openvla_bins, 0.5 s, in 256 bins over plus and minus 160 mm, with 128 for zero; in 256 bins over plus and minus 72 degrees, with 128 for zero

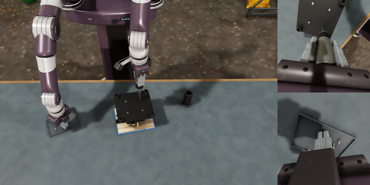R -355 154 1235, 1 59 80, -53 68 -50, 2. L 2 -55 1087, 1 58 81, -32 -77 56, 35. Base. Camera 1101, -1 -59 -81

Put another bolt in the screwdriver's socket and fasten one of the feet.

147 99 112 130 162 153 0 128 128 128 128 128 128 70 128 128 128
